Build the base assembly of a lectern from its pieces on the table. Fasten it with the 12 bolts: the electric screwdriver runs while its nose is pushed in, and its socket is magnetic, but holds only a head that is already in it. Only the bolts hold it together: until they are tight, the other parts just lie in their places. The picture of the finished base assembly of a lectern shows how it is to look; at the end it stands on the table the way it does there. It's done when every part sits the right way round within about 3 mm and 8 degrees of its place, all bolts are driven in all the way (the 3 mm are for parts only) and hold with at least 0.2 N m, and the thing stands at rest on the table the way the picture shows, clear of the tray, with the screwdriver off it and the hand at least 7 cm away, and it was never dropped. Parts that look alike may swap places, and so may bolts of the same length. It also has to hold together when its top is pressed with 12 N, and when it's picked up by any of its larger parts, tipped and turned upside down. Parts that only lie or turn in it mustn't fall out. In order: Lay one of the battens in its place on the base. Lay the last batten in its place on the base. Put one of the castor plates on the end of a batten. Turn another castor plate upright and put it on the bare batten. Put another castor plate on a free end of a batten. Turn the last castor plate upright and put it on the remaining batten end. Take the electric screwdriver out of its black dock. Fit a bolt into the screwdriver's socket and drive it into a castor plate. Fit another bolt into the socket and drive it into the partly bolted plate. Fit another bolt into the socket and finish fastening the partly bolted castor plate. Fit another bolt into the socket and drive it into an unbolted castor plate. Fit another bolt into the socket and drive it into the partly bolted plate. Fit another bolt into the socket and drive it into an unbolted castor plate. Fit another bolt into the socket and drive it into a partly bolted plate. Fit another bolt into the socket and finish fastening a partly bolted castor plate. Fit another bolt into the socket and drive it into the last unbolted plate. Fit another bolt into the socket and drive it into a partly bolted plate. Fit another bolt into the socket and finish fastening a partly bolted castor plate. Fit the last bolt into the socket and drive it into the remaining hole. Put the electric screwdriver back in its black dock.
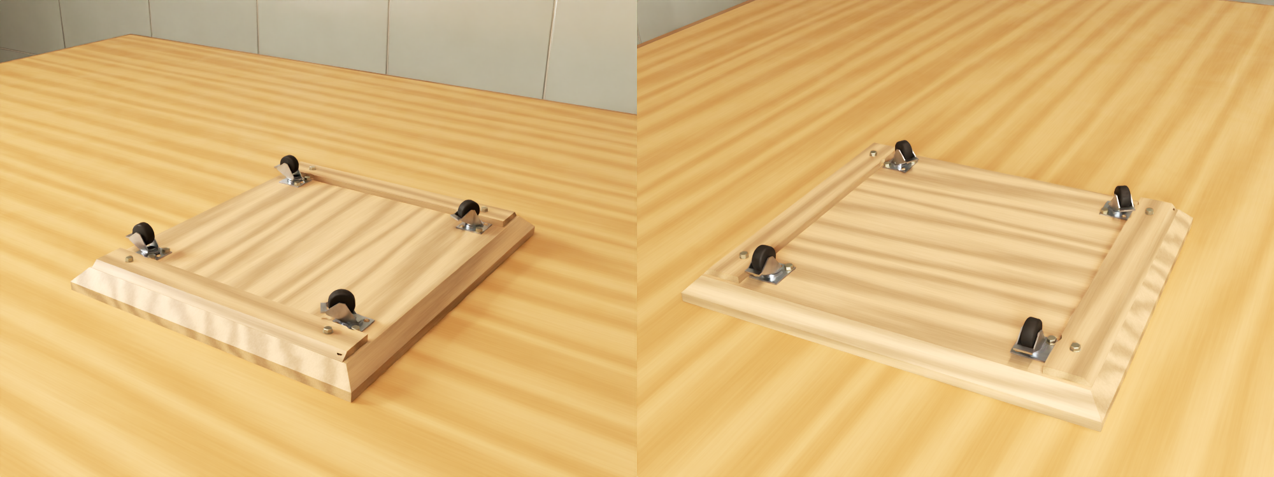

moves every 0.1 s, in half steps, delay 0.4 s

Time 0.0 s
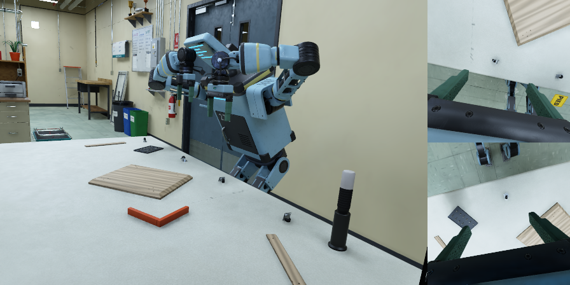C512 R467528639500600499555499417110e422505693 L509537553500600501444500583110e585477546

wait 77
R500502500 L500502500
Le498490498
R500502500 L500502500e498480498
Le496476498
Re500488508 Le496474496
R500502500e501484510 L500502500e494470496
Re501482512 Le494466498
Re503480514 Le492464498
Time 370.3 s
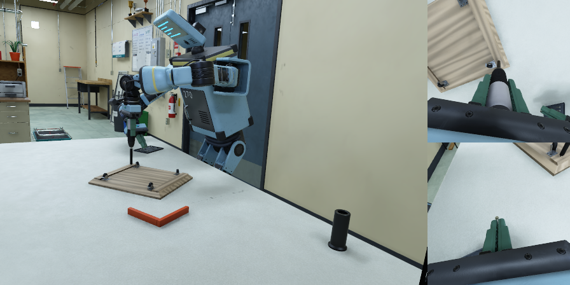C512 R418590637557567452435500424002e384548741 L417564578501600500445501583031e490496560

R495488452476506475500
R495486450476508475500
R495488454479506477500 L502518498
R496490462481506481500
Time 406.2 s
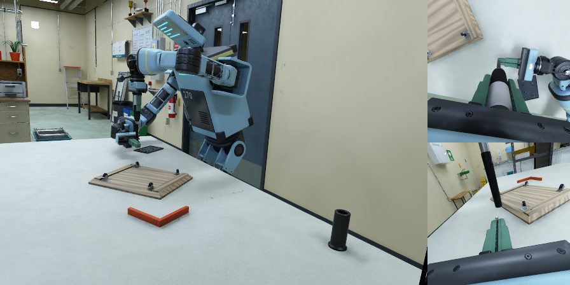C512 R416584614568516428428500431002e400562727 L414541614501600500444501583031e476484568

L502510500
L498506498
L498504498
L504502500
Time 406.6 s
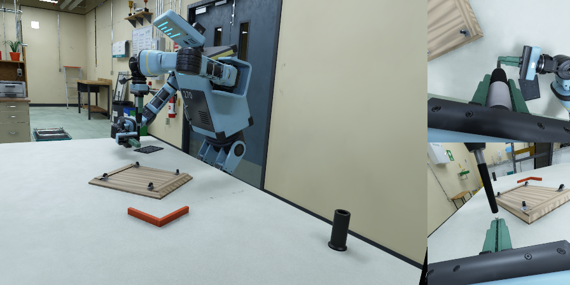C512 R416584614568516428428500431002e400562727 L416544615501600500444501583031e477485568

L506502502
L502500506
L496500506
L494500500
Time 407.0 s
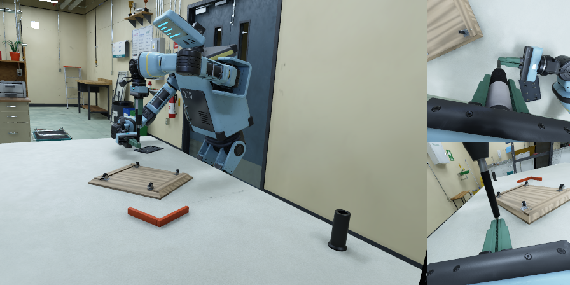C512 R416584614568516428428500431002e400562727 L416546615501600500444501583031e477486568

L496500494
L500500494
L504500498
R500498500
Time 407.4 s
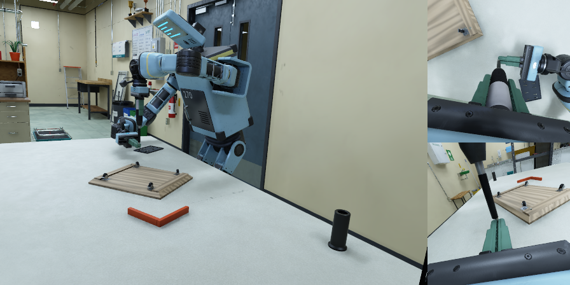C512 R416584614568516428428500431002e400562727 L416546616501600500444501583031e476486568

L502504502
L500510500
R500498500498500498500 L500516500
R500494498492500492500
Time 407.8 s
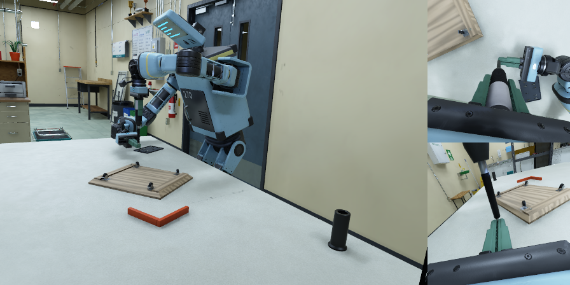C512 R416584614568516428428500431002e400562727 L416546615501600500444500583031e477486568

R500492498487500489500
R500494500487500489500
R502494498489500491500 L502504500
R502496498494500492500 L502500500
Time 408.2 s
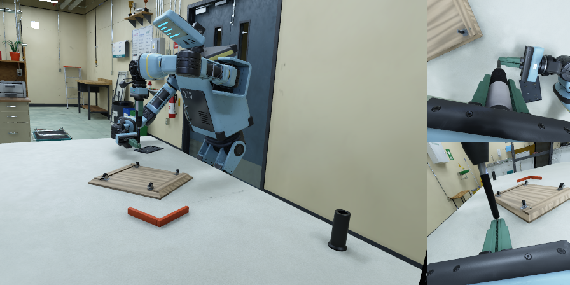C512 R416585614568515428428500431002e401563726 L416548615501600500444500583031e476487568

R500496500496500496500 L502498500
L502500502
hold
hold
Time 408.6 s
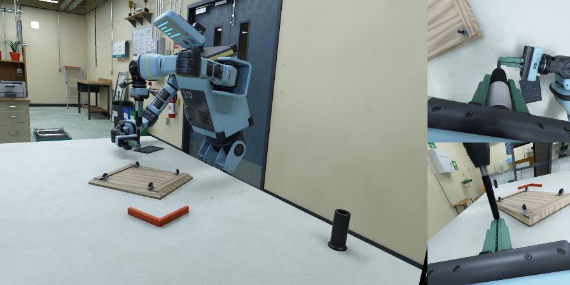C512 R416584614569505427427500431001e404564725 L416548615501600500444501583031e476487568

hold
hold
hold
hold
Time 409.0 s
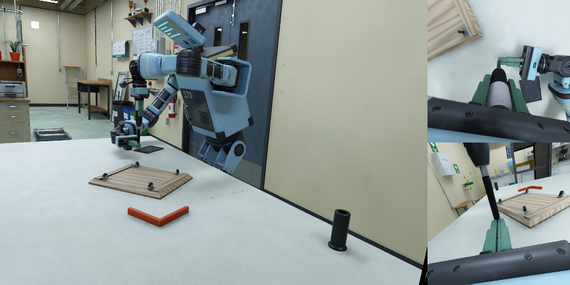C512 R416584614569504428427500431001e404565725 L416547615501600500444501583031e476487568

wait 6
L500506500
L500510500
L500510500
hold
hold
hold
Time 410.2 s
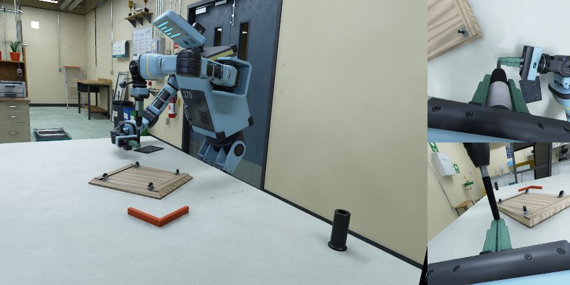C512 R416584614569504428427500431001e404565725 L416548615501600500444500583031e476487568

L502500500
L502496500
hold
hold
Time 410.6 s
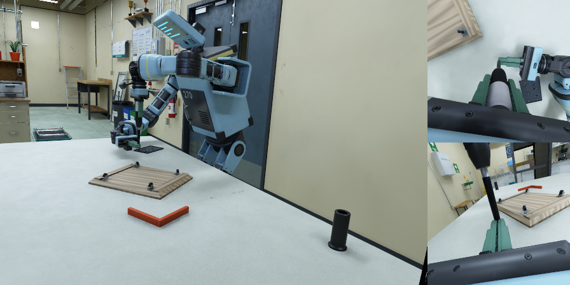C512 R416584614569504427427500431001e404565725 L416548615501600500444500583031e476488568

hold
hold
hold
hold
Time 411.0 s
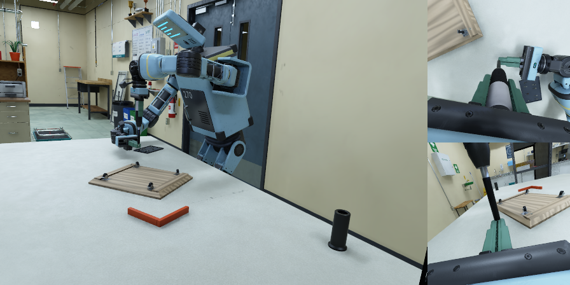C512 R416584614569504428427500431002e404565725 L416548615501600500444500583031e477487568

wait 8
R500498500500500500515
R500498500500500500510
L498500500
hold
L500496500
L500490500
L500480500
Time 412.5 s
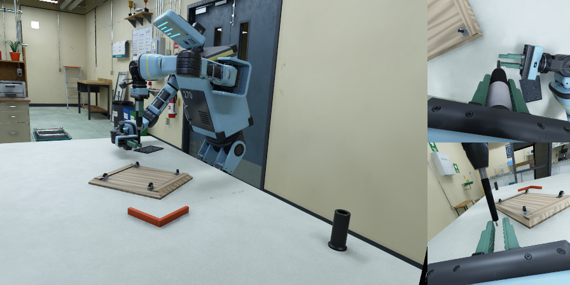C512 R416584614569504428427500431012e404564725 L416548615501600500444500583031e476487568

L500468500e502478502
L500468500
L500476500
L498484500
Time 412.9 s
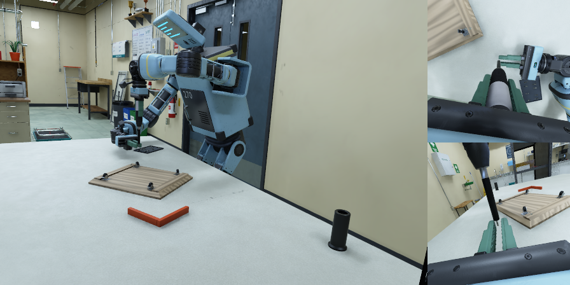C512 R416583614569504428427500431012e404564725 L416547615501600500444501583031e477487568

hold
hold
hold
hold
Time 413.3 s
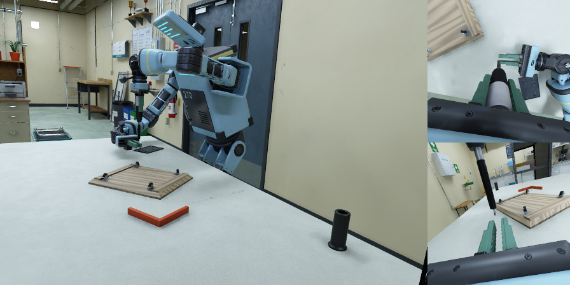C512 R416584614569504428427500431012e404565725 L416541615501600500444500583031e477483568

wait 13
R500502500502500500503 L502500498
R502502504510500497500 L505502488
R503502510522502493495 L507504476
R501506520537506488500 L509508457
R504510528553510483500e453472545 L513512443
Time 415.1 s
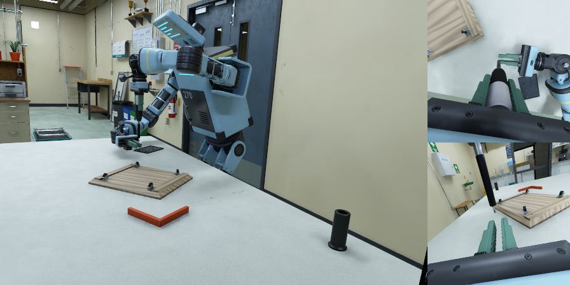C512 R416584614569504428427500431015e404565725 L416541615501600500444501583031e477483568

R504510534563514480500 L518514429
R504510538567516480500 L521516423
R504510540567520478500e436440532 L523518422e551510477
R502508540567524478500 L520518427
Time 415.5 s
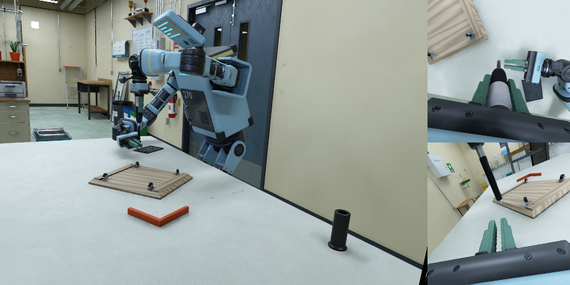C512 R417585618567518428426524438010e398561732 L418543606501600500444500583031e483485565

R502508540563528482500 L516516433
R504506538559530484500 L515518443
R504506538557532485500 L513518453
R502506536555536487500 L508518465
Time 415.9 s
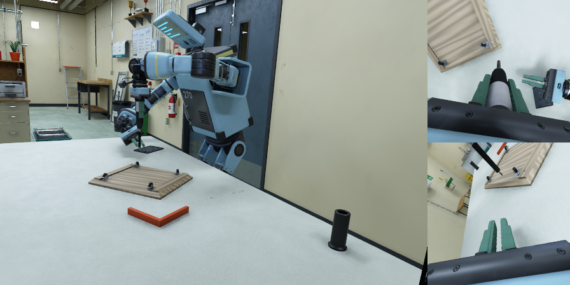C512 R418587626561544434425560471010e384549739 L423547590501600500444500583031e494488560

R502506536553538489500 L505516476
R504506536553540489500e492480496 L503512486
R502506538554544491500e504508502 L502508494
R502506540552550495500 L500506500
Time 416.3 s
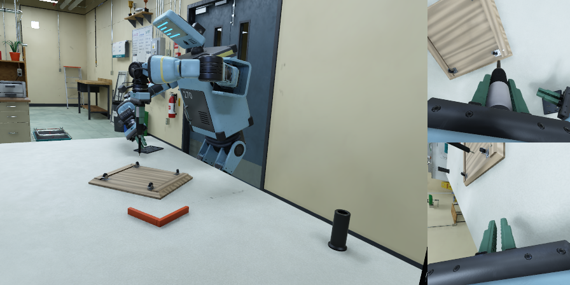C512 R418589635551564443431570517010e376536740 L426552579501600500444500583031e499491558

R503506542552556497500
R503504542552560499500
R503506546550564503500
R505504548549568507500
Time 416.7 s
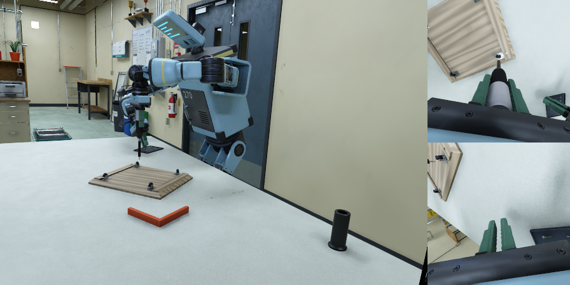C512 R419590643539582457449558563010e375534739 L426554577501600500444500583031e500492557

R503504548545570511500
R503504546539570514500
R503508542533562514500
R502512534527550512500
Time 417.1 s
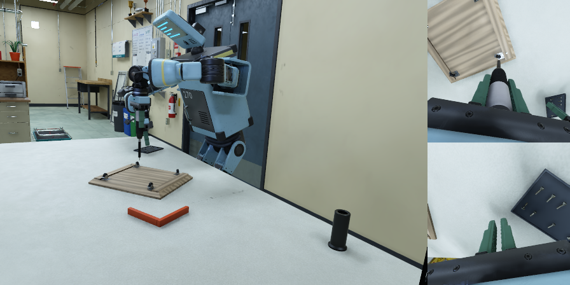C512 R420591653520595476487527595010e374533735 L426554577501600500444500583031e500492557

R501516524519534509500e507506482
R501518516510522505500
R500514506504510504500
R500512502
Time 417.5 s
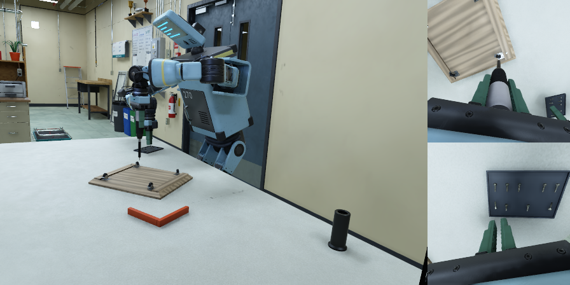C512 R420592662503600495531504595010e377535730 L426554577501600500444500583031e500492557

R500506500
hold
hold
hold
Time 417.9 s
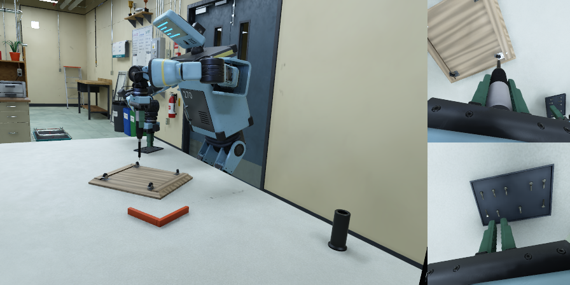C512 R420596664500600499540501592010e377536728 L426554577501600500444500583031e500492557

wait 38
R498506502500498500500 L500504500
R498512502500496500500 L500510502
R498518502500496500500 L500520502
R498520500500496500500 L498524502
R498522500 L500524502e496504500
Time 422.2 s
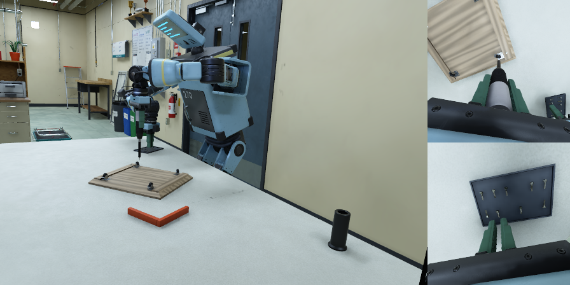C512 R420596664500600499539501592010e378537729 L426555577501600500444500583031e500492557

R500520502500498500500 L500520500
R500516502 L500512500
R498508500 L500506500
R500506500 L500504500
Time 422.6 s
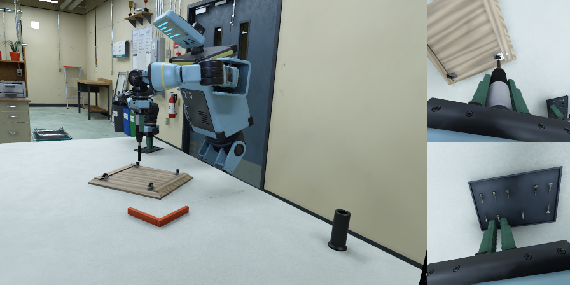C512 R419601664500600499537500593010e378538729 L426560578501600500444500583031e499494558

L500504500
hold
hold
R500506500500500500490
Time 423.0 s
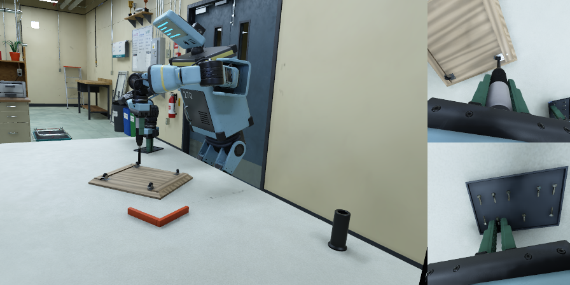C512 R419602664500600499536500593010e379539729 L426562578501600500444500583031e499495558

hold
hold
R498506498
hold
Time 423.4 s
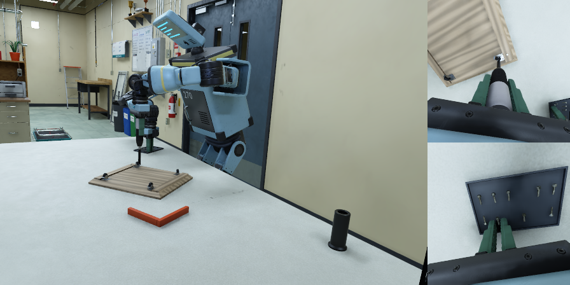C512 R419602664500600500536500593003e379539729 L426562578501600500444500583031e499495557

hold
hold
hold
hold
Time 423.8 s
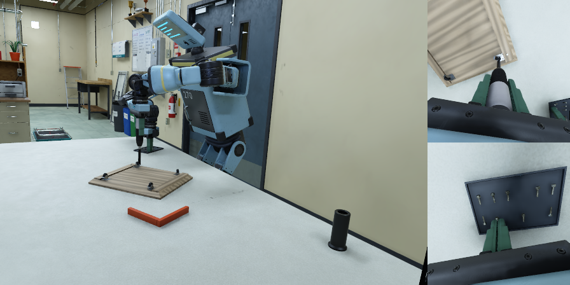C512 R419602664500600500536500593001e379539729 L426562578501600500444500583031e499495557

hold
hold
hold
hold
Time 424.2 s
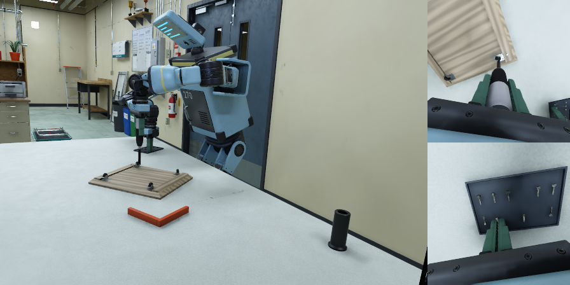C512 R419602664500600500536500593002e379539729 L426562578501600500444500583031e499495557

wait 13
R498502500 L498502500
R500496500 L498508500
R500488496498496498500 L500510500
R502478492496490496500 L500510502
R501474484492480494500 L500516502
R501476476485468491500 L500518500
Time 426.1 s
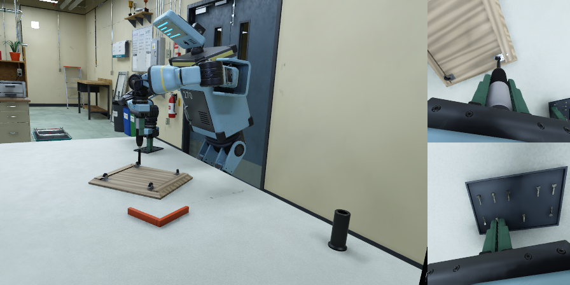C512 R419602664500600500536500593002e378539729 L426563577501600500444500583031e499496558

R498484468479456489500e489478513 L500518500
R496490464475448487500
R496492460471444488500
R498494460467442488500 L502518498
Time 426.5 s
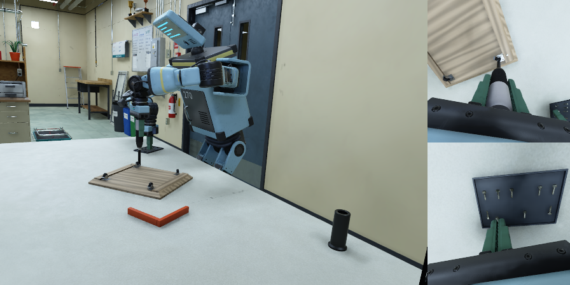C512 R420598662504600495525504597002e377536730 L426564578501600500444501583031e498496558

R497492458465442492500
R497492458464444494500
R498492460460446496500e497496514
R498492462458448499500 L502518500
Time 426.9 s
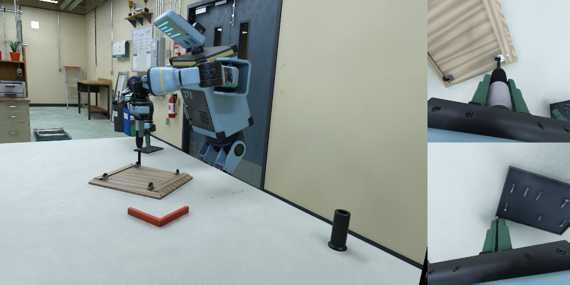C512 R419595654518596480487522597002e375533734 L426564578502600500444501583031e498496558

R498492462456450503500
R496492460454450505500 L500518500
R496490460452452507500
R496488460450456509500
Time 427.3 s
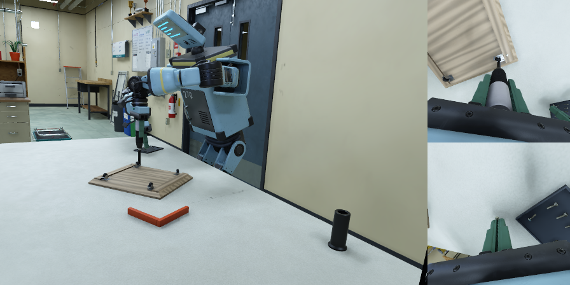C512 R419594645533587464452548573002e375533736 L426565578501600500444501583031e498496558

R498490460448458509500
R496488460447460511500 L502518500
R496488462445462513500
R496490462443464515500
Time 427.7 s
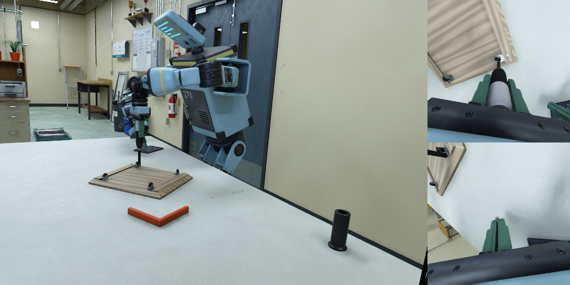C512 R419592637546574451430564531002e376536738 L426565578502600500444501583031e498496558

R494490462441468518500 L500518498
R494488462441472520500
R494488462441476520500
R496488462439478520500 L502520498
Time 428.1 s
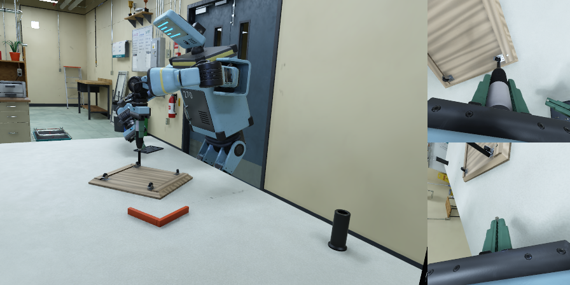C512 R418589629557556440422561483002e382545737 L426565578501600500444501583031e498496558

R496490464441482520500
R496490470449486517500
R497492476461490514500 L500520500
R497496484475494510500
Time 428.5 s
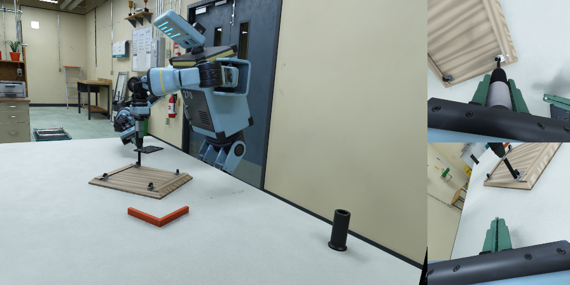C512 R417586621564535432423534446002e391555733 L426565578502600500444501583031e498496558

R499498490486498505500
R500500496494500502500
L502520500
R498502498
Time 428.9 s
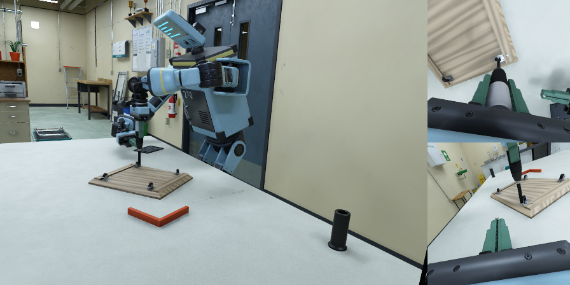C512 R416584615568518429427504432002e398560727 L426565578502600500444501583031e498496558

L500520500
hold
hold
hold
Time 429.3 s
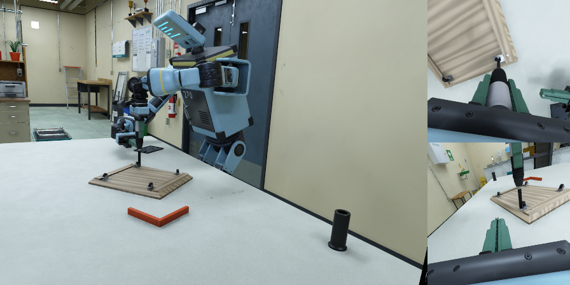C512 R416584614568516428427499431002e398561727 L426565578502600500444501583031e498496558

hold
hold
hold
hold
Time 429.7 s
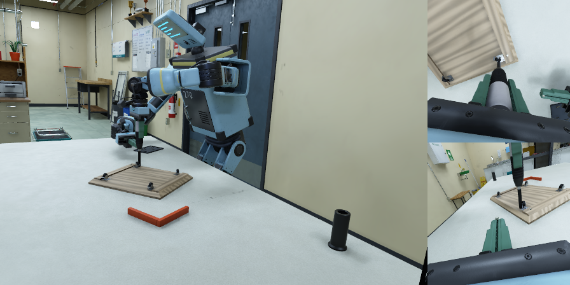C512 R416584614568516428427500431002e398561727 L426565578502600500444501583031e498496558

hold
hold
hold
L500518500502502502500
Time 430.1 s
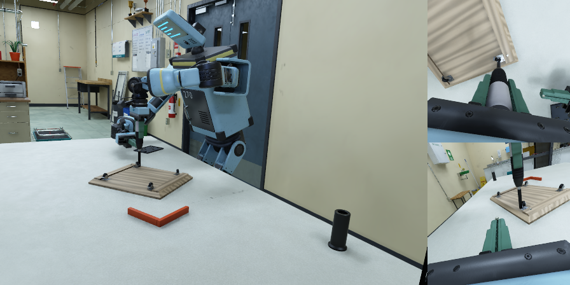C512 R416584614568516428427500431002e398561727 L426566578502600500444501583031e498497558

hold
hold
hold
hold
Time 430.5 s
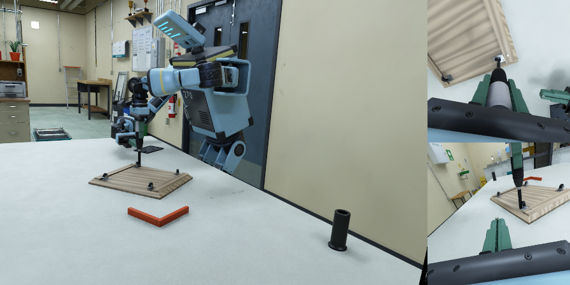C512 R416584614568516428427500431002e398561727 L426566578502600500444501583031e498497558

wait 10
L500516500
L500512500
L502502500
L502484498
L500466500
L498450506
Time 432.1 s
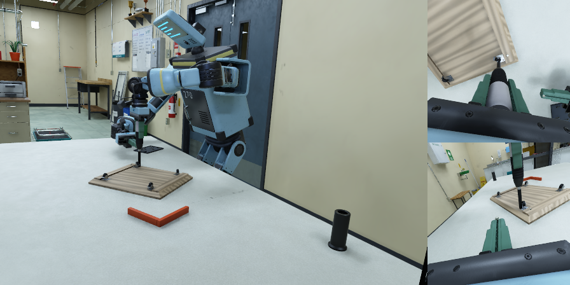C512 R416584614568516428427500431002e398561727 L426566578502600500444501583031e498497558

L497444514
L492446527e486472505
L485452543
L480458559
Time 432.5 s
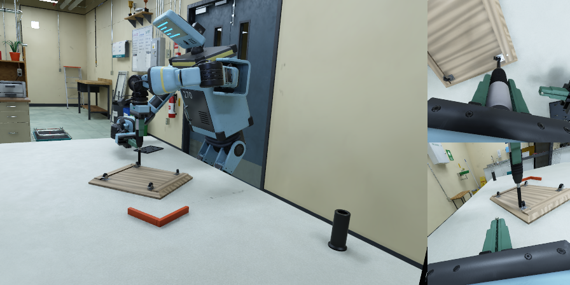C512 R416584614568516428427500431002e398561727 L426561578501600501444500583031e499494558

L476462574
L475468582e449478523
L475470584
L475474580
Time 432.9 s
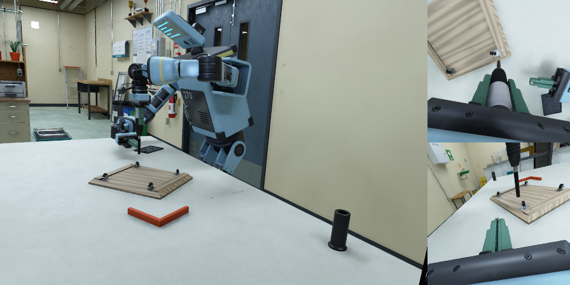C512 R416584614568516428427500431002e398561727 L423549585501600500444500583031e494489559

L480482571
L483486555
L486494539e471490518
L491500523
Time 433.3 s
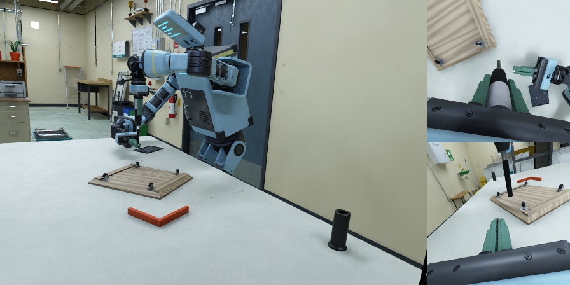C512 R416584614568516428427500431002e399560726 L418542602501600500444500583031e483485565

L497502510
hold
hold
hold
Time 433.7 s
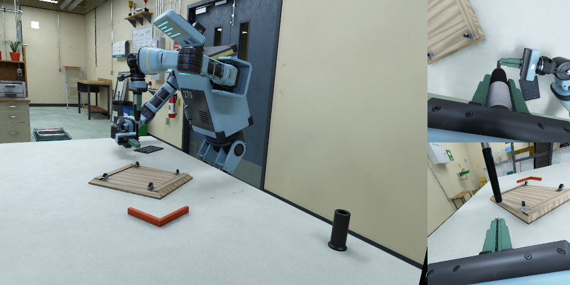C512 R416584614568516428427500431002e398561727 L414541613501600500444500583031e476484568

hold
hold
hold
hold
